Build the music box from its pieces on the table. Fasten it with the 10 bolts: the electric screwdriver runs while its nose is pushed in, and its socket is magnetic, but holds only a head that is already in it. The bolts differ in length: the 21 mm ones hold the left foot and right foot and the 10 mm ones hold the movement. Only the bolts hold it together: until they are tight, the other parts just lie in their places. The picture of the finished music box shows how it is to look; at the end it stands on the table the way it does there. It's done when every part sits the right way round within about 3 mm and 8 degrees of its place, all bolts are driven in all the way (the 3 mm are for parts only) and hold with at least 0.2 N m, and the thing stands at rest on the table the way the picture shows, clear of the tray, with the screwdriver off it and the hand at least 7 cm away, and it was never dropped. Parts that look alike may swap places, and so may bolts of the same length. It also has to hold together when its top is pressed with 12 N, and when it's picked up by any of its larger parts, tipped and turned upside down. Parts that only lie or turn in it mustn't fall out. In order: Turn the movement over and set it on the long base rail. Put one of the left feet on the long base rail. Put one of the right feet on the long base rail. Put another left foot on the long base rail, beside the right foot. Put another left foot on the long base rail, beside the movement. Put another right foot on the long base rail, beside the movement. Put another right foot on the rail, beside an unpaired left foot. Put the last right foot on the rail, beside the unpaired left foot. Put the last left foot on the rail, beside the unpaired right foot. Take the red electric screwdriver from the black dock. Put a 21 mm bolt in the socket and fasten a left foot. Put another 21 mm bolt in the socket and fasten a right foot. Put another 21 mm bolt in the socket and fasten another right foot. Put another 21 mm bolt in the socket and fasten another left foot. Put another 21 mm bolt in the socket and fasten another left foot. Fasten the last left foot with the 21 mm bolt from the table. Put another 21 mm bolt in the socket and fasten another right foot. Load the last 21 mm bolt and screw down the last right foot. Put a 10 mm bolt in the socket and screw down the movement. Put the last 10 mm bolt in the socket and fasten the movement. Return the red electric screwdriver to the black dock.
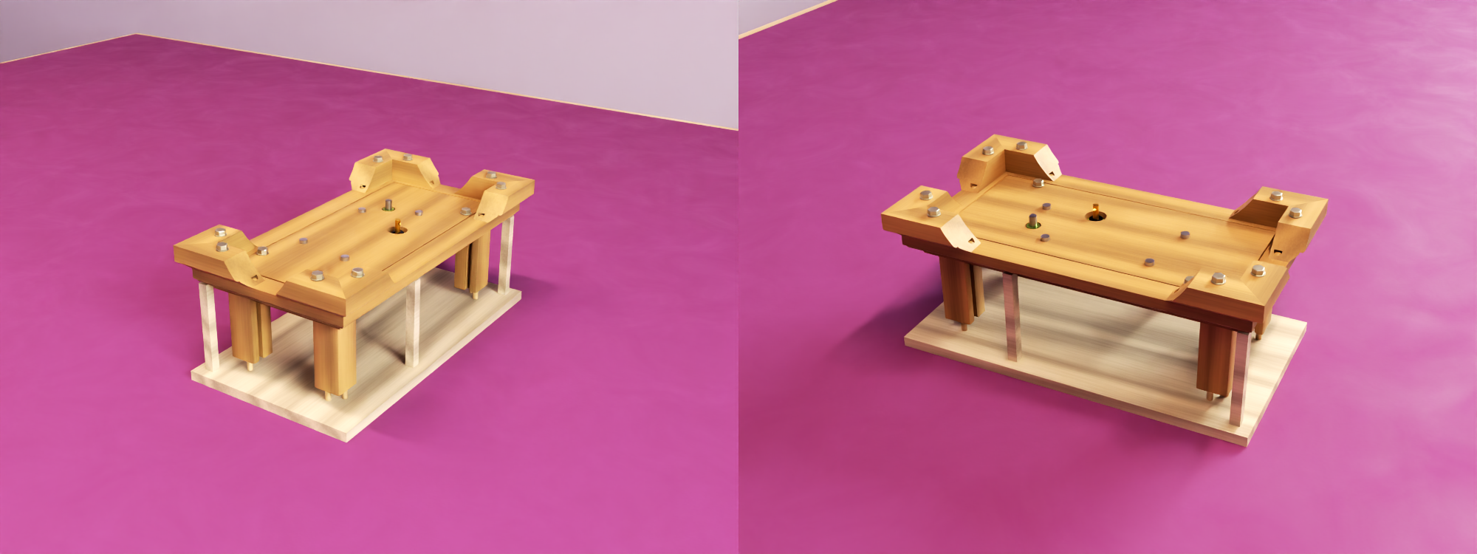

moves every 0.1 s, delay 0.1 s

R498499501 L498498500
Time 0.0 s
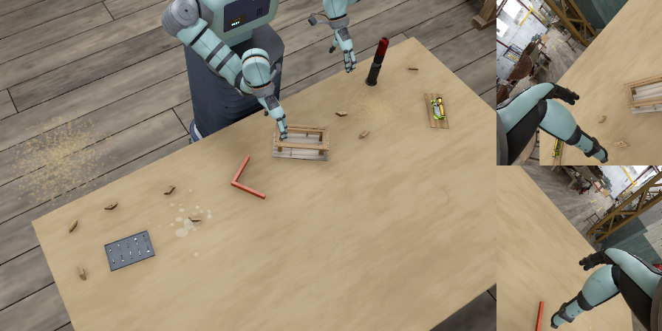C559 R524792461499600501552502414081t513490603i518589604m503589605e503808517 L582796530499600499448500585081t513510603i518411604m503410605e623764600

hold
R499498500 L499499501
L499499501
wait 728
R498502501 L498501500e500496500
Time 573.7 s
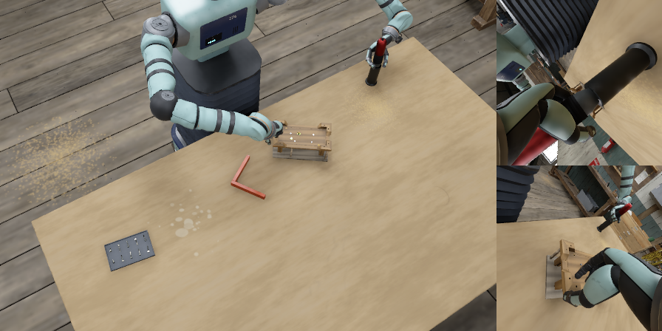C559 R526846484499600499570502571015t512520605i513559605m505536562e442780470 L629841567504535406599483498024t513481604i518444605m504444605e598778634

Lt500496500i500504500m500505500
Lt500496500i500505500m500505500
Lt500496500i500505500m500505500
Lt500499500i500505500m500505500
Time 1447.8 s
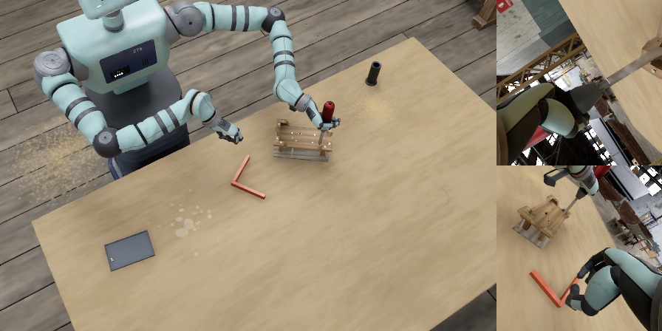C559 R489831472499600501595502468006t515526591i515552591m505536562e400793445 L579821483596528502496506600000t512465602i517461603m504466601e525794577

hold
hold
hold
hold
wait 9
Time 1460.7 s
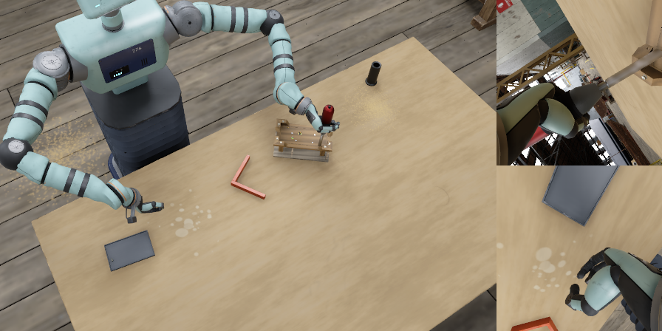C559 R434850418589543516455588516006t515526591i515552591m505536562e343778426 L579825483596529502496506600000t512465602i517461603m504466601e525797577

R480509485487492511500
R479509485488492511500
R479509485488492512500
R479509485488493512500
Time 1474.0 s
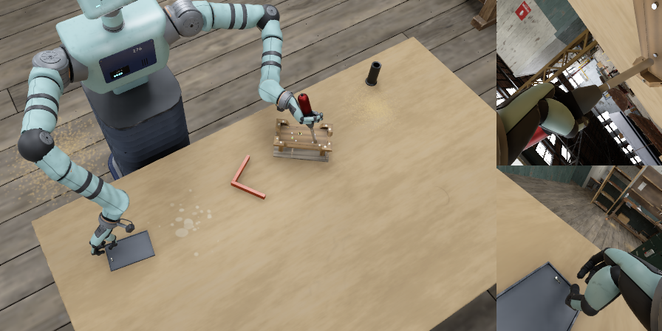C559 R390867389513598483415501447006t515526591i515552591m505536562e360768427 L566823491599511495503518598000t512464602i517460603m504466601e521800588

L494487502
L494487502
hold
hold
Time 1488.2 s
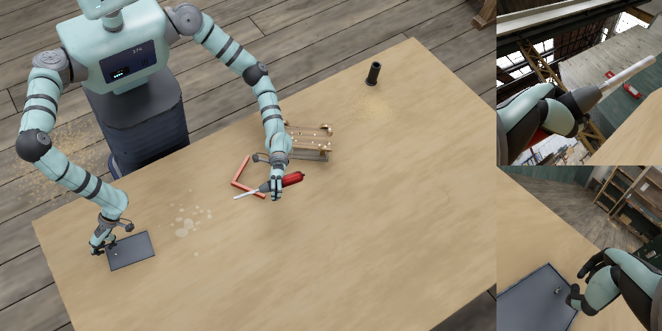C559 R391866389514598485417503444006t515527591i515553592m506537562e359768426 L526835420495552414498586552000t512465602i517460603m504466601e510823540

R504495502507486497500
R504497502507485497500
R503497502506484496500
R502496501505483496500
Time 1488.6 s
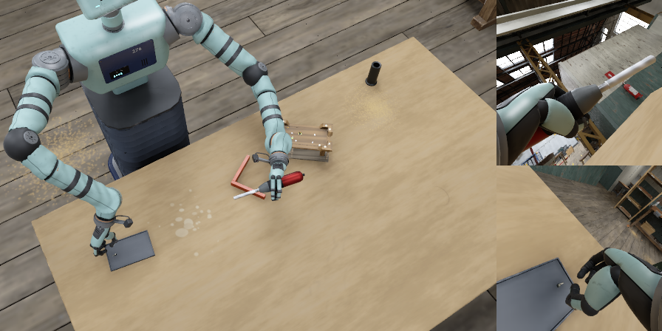C559 R393864390520598498432513428006t515527591i515553592m506537562e352766426 L526835420495552414498586552000t512465602i517460603m504466601e510822540

R501496501504484496500
R501496500503484496500
R501496500502483496500
R501496500501483496500
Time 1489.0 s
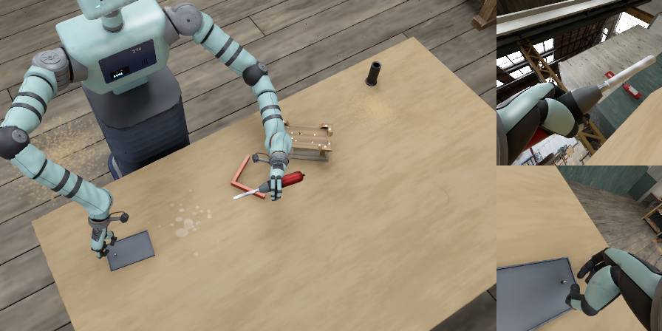C559 R394863390524597510453520414006t515527591i515553592m506537562e345765427 L526835420495552414498586552000t512465602i517460603m504466601e510822540

R500496500500483497500
R499496499499483497500
R499496498498483497500
R498496498497484497500
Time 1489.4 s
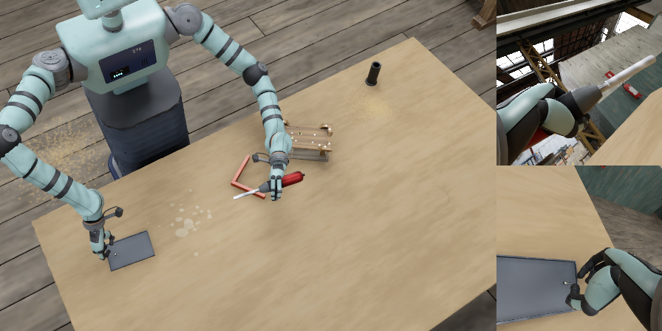C559 R394862390525596516478521405006t515527591i515553592m506537562e339764428 L526835420495552414498586552000t512465602i517460603m504466601e510822540

R497497498496484497500
R496497498495484498500
R495497499495484499500
R495498498494484499500e487508502
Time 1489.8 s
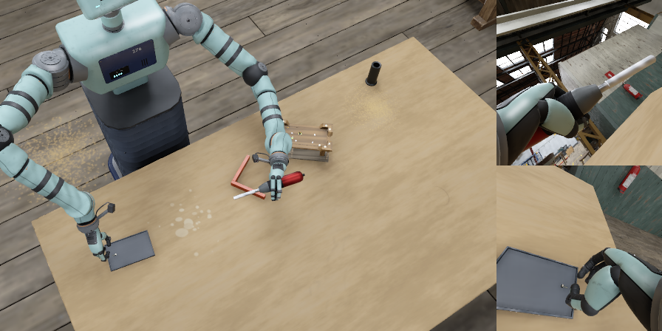C559 R393861388524596516503515401006t515527591i515553592m506537562e334765429 L526835420495552414498586552000t512465602i517460603m504466601e510822540

R494499497493484499500
R493502497493485500500
R493505497492486500500e487515502
R496509499494490499500
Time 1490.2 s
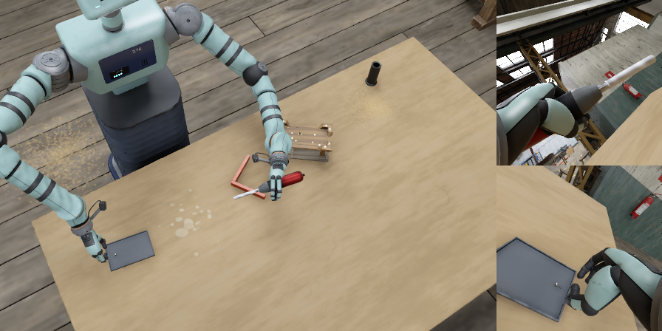C559 R390862387520597511527505404006t515527591i515553592m506537562e328767430 L526834420495552414498586552000t512465602i517461603m504466601e510823540

R498512500497495500500
R499508501e500513500
hold
hold
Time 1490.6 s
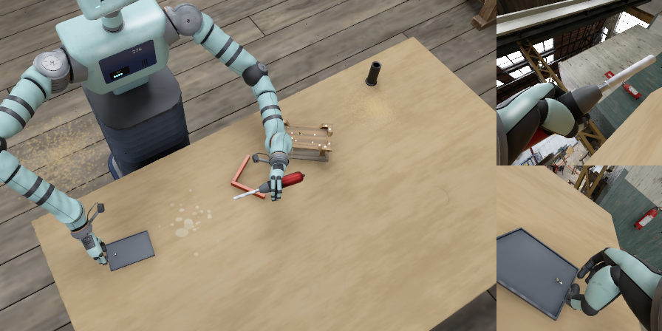C559 R389867386519598509534502406006t515527591i515553592m506537562e324774431 L526834420495551414498586552000t512465602i517461603m504466601e510822540

hold
R500498500
hold
hold
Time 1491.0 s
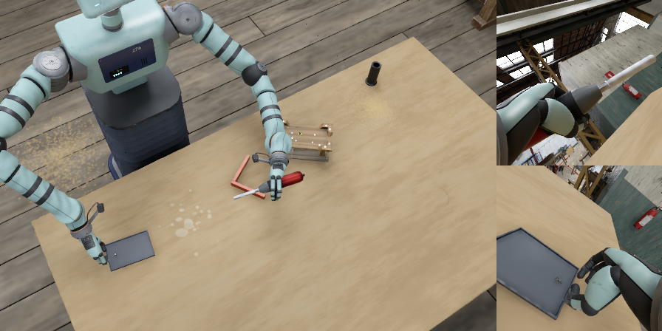C559 R389867386519598509534502406006t515527591i515553592m506537562e324774431 L526835420495552414498586552000t512465602i517461603m504466601e510822539

hold
hold
hold
Lt503482493
hold
hold
Lt503481492i498524483
hold
hold
Li498523484
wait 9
R505503504500503499500 L494500501501498499500
R512509506499507499500 L488505501501496499500
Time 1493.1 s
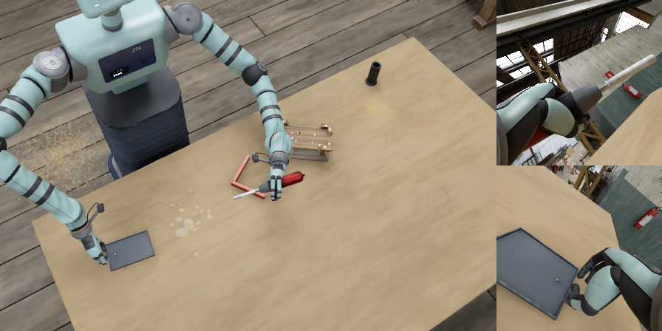C559 R389867386520598509534501406006t515527591i515553592m506537562e324774431 L526835420495552414498586552000t512465602i517461603m504466601e510822539

R512510506499507500500 L483509500501493499500
R508509505500505500500 L480512498501489499500
R504508504500503500500 L478513497501488499500
R501508502t500502500i500498500 L478512498501488498500
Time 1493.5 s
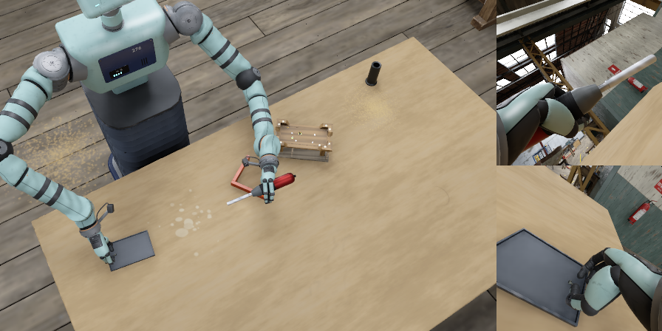C559 R394872388521598506525501403006t515527591i515553592m506537562e328779429 L519839419504553415493585552000t512465602i517461603m504466601e502831540

R500505501t500502499i500498499 L481510499501490498500
Rt500504498i500496498m500500497 L485508499501493499500
R499500501t500504499 L491504500500496500500
Rt500503499i500498499
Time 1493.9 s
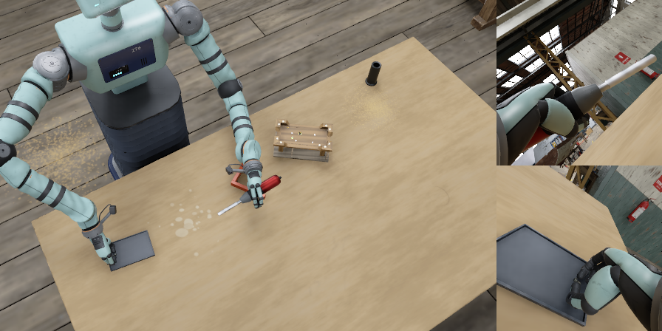C559 R394874388521598506524501403002t515529590i515550591m506537562e329782429 L512845418517554417488584552000t512465602i517461603m504466601e486842538

R500499501i500499500m500500497 L499498501
R500498501t500501500i500499500
Rt500501500i500498500m500500497 L500497502
Rm500500497
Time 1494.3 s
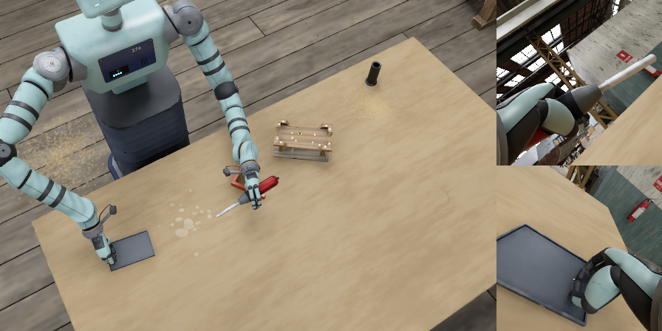C559 R394874388521598506524501403000t515532589i516548590m506537558e329782429 L511846418518553417487585551000t512465602i517461603m504466601e484843538

hold
Ri500499500m500500498
Rt500500501i500500501
R500499501t500502500i500499500
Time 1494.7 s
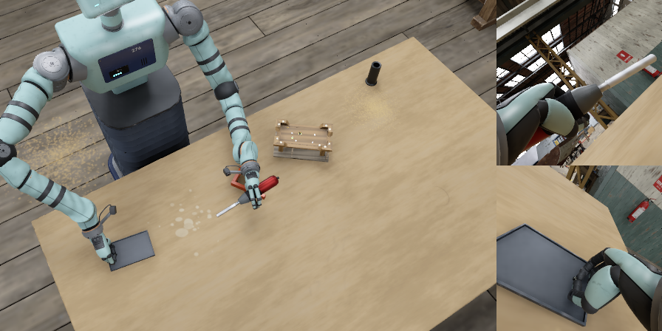C559 R394874388521598506524501403000t515532589i516547590m506537555e329782429 L511845418518553417487585551000t512465602i517461603m504466601e484844538

R499500501t500503500i500498500
hold
hold
R500499501i500498499
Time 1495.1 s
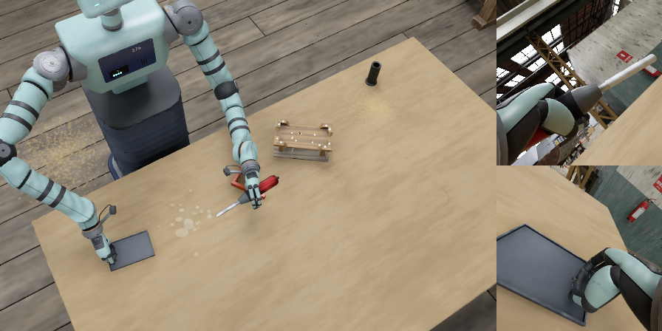C559 R394874388521598506524501403000t515534589i516546590m506537554e328782429 L511845418518553417487585551000t512465602i517461603m504466601e484843538

R500497501t500502499
R500494501m500501499
R499491501
R500489502
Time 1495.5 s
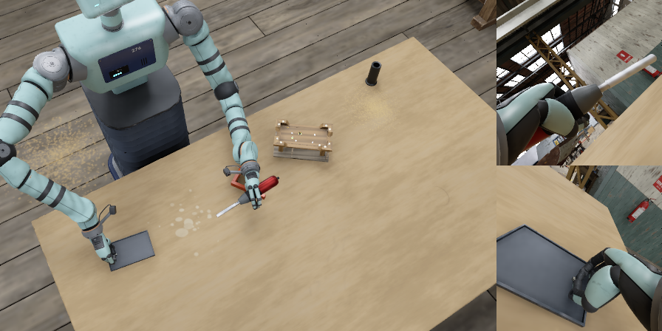C559 R394874388521598506524501403000t515534589i516546590m506537554e328781429 L511845418518553417487585551000t512465602i517461603m504466601e484844538

R501489502
R500489501
R500489501
hold
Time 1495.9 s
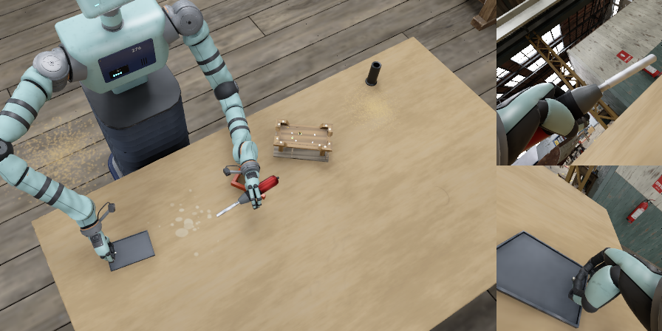C559 R394870388521598506524501403000t515534589i516546590m506538553e327778430 L511845418518553417487585551000t512465602i517461603m504466601e484844538

hold
R500498501
hold
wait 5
R504497503
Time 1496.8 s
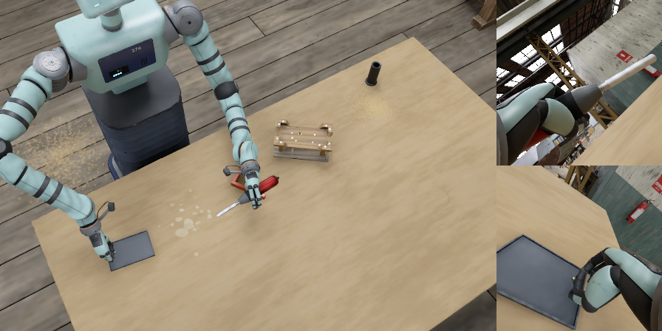C559 R395868388521598506524501403000t515534589i516546590m506538553e327777430 L511845418518553417487585551000t512465602i517461603m504466601e484843538

R513495505500499500500
R524492506500498499500
R535489508501497498500
R543487509501496497500
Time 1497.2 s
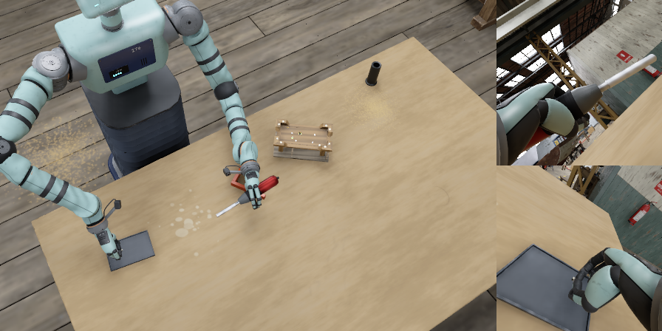C559 R402866389522597507526501403000t515534589i516546590m506538553e331777429 L511845418518553417487585551000t512465602i517461603m504466601e484843538

R548486509501495496500
R549486509501494496500
R548486510501494496500e535497497
R547486511502494496500
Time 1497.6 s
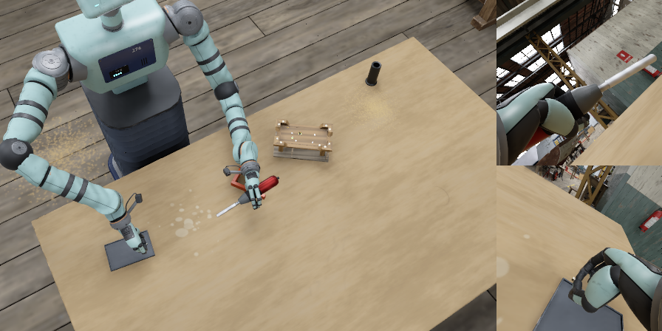C559 R424861393526596511534502406000t515534589i516546590m506538553e343777426 L511845418518553417487585551000t512465602i517461603m504466601e484844538

R548486510502494496500
R549487511501494495500
R548487512501493495500
R548488513502493495500
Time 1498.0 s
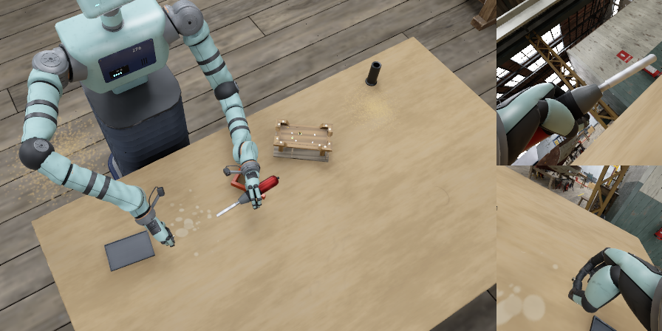C559 R446856397531594516543502410000t515534589i516546590m506538553e358776426 L511845418518553417487585551000t512465602i517461603m504466601e484844538

R548488515501494495500
R543488516501495496500
R533490515501496496500
R524492513500497497500
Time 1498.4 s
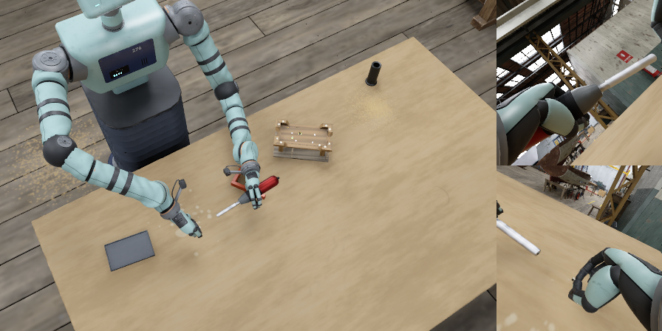C559 R466852403535591522551502414000t515534589i516546590m506538553e373777429 L511845418518553417487585551000t512465602i517461603m504466601e484844538

R517494511
R513495509500499499500
R510496508
R507496507
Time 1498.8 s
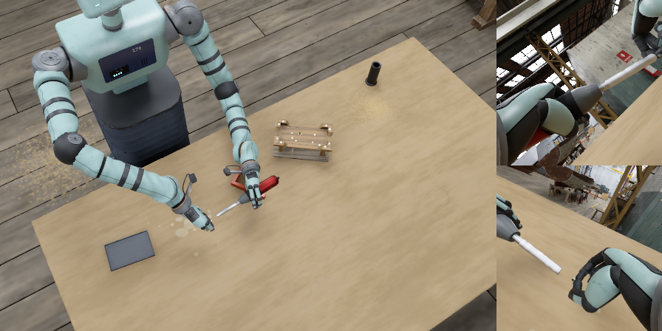C559 R474850407536591523553501415000t515534589i516546590m506538553e380778431 L511845418518553417487585551000t512465602i517461603m504466601e484844538

R503497505
hold
hold
hold
hold
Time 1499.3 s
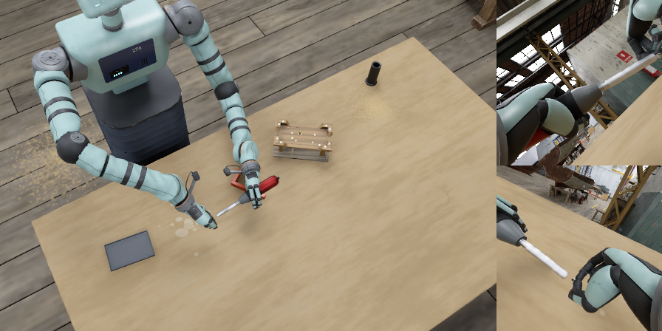C559 R476849408536590523553500415000t515534589i516545590m506538553e381778432 L511845418518553417487585551000t512465602i517461603m504466601e484844538

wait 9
Lt504480492
hold
hold
Li498523485
Ri500498500
hold
Rt500503499
hold
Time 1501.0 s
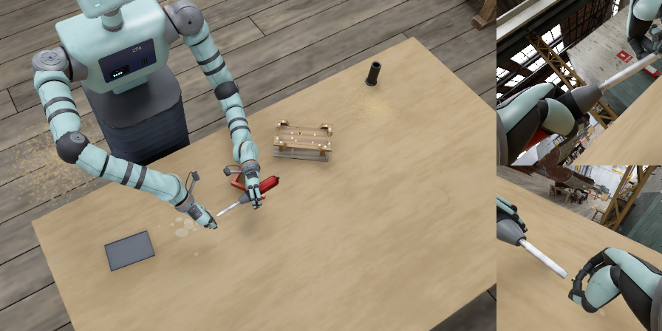C559 R476849408536590523553500415000t515534589i516545591m506538553e381778432 L511845418518553417487585551000t512465602i517461603m504466601e484844538

hold
Ri501497499
hold
Rt501504499
